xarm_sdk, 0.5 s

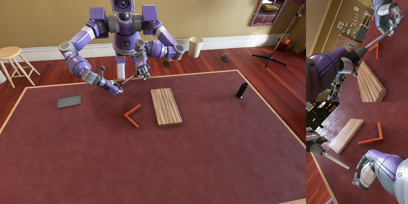R 513 -78 81, -69 47 -55, 72 49 -49, 1, tips 17 35 107, 19 59 108, 6 43 74, -10 40 66. L 512 105 145, 45 37 -82, -88 34 -33, 0, tips 19 -68 115, 22 -74 125, 5 -43 121, -13 -61 121. Base. Camera 1339 11 789, -67 12 -73, 15 99 2
right.set_servo_cartesian([512.8, -77.6, 80.8, -138.3, -42.1, 93.0])
right.set_gripper_position(6)
right.move_thumb(17.5, 35.3, 106.6)
right.move_index(18.6, 58.9, 107.7)
right.move_middle(5.8, 42.9, 73.7)
right.move_ring(-9.7, 40.2, 66.0)
left.set_servo_cartesian([511.9, 105.1, 144.6, -157.9, 28.4, -100.0])
left.set_gripper_position(0)
left.move_thumb(18.8, -67.6, 114.5)
left.move_index(21.7, -74.4, 124.9)
left.move_middle(5.0, -42.5, 121.0)
left.move_ring(-12.6, -61.2, 121.3)
base.move(0.0, 0.0, 0.0)

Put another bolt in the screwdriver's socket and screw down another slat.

right.set_servo_cartesian([512.6, -77.3, 81.0, -138.3, -42.1, 93.0])
right.move_index(18.5, 58.7, 107.6)
right.move_middle(5.7, 43.0, 73.5)
right.move_ring(-9.7, 40.2, 66.1)
left.set_servo_cartesian([548.0, 150.2, 170.4, -159.4, 27.8, -111.9])
left.move_thumb(21.8, -92.7, 94.5)
left.move_index(21.3, -64.4, 123.1)
left.move_middle(5.0, -35.8, 117.3)
base.move(0.1, -0.2, 0.0)
